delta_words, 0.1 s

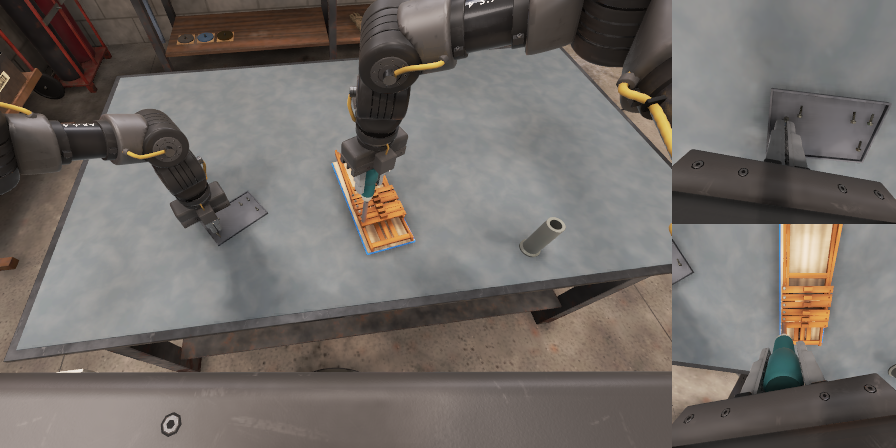R 67 495 409, 0 100 2, 86 -1 50, 35. L -303 669 411, 0 100 1, 82 0 57, 2. Base. Head 0 58. Camera 684, 0 85 53, 100 0 0

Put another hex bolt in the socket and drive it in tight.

R down 3 tipaway 0 close 35 L right 1 up 11 tipaway 0 close 2 B500500500
